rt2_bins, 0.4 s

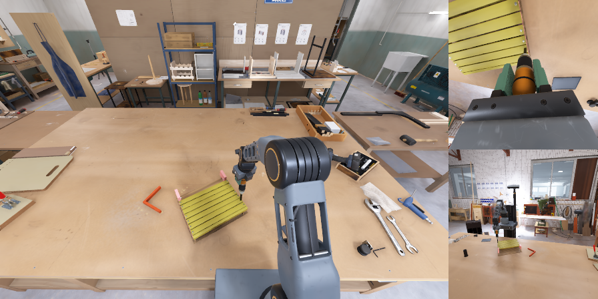R 543 85 994, 15 8 -99, 47 -88 0, 35. Base. Camera 24 167 1620, 76 1 -64, 1 -100 0

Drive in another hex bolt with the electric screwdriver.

0 128 128 128 128 128 128 189 128 128 128
